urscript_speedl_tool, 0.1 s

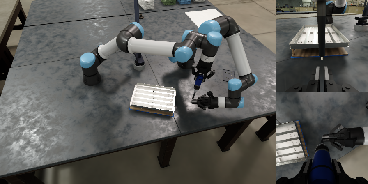R 382 788 823, -1 100 0, 92 1 -39, 38. L 404 1011 816, -92 30 25, 27 0 96, 7. Camera 1076, 0 74 67, 100 0 0

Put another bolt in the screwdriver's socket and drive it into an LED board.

speedl(in_tool([0.000, 0.000, 0.000, 0.00, 0.00, 0.00]), a=5) # right
rq_move(254) # right
speedl(in_tool([-0.006, 0.003, -0.009, 0.00, 0.00, 0.00]), a=5) # left
rq_move(215) # left
